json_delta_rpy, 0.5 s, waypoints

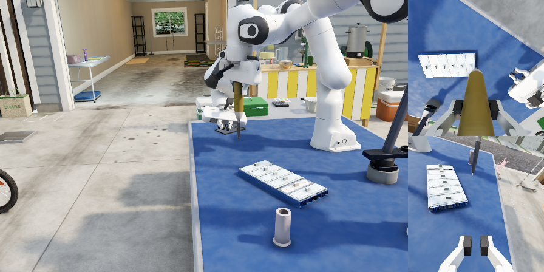R 549 -276 900, 0 90 -43, 97 10 21, 12. L 519 -103 1094, 1 -1 -100, 47 -88 2, 35. Camera 710 1047 1322, -5 -94 -33, -100 6 -3

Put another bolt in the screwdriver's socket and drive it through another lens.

{"right": {"position": {"x": 8.7, "y": -123.8, "z": -27.7}, "rotation": {"roll": -21.8, "pitch": -15.3, "yaw": 16.5}, "grip": 0.11}, "left": {"position": {"x": -28.8, "y": 52.7, "z": -82.4}, "rotation": {"roll": 0.3, "pitch": 0.3, "yaw": 0.0}, "grip": 0.31}}
